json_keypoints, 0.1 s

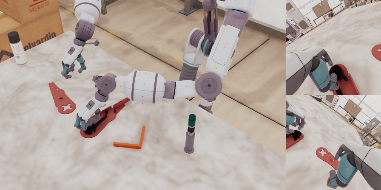R 619 -363 884, 0 0 -100, 100 -7 0, 26, tips 24 26 133, 25 91 135, 8 54 93. L 758 -85 802, 1 -7 -100, -100 1 -1, 19, tips 24 -31 133, 25 -85 136, 9 -54 92. Base. Camera 1337 900 1970, -52 -54 -66, -70 71 -3
{"right": {"points": [619.2, -363.4, 1003.8, 595.7, -361.8, 883.9, 642.0, -364.9, 883.8], "thumb": [24.0, 25.7, 133.3], "index": [24.7, 90.6, 135.3], "middle": [8.3, 54.4, 92.8]}, "left": {"points": [757.3, -76.0, 921.7, 738.9, -84.6, 801.8, 777.8, -85.0, 802.2], "thumb": [23.7, -30.7, 133.5], "index": [25.4, -85.5, 135.7], "middle": [8.8, -54.5, 92.3]}, "base": [0.0, 0.0, 0.000]}

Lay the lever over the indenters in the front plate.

{"right": {"points": [619.2, -363.4, 1003.9, 595.8, -361.8, 884.0, 641.8, -364.9, 883.8], "thumb": [24.0, 25.5, 133.3], "index": [24.6, 90.1, 135.8], "middle": [8.0, 54.7, 93.1]}, "left": {"points": [758.6, -75.6, 935.7, 739.8, -84.2, 815.9, 778.7, -84.6, 816.1], "thumb": [23.9, -30.4, 133.5], "index": [26.0, -85.6, 135.6], "middle": [8.8, -54.2, 92.2]}, "base": [0.0, -0.1, 0.000]}
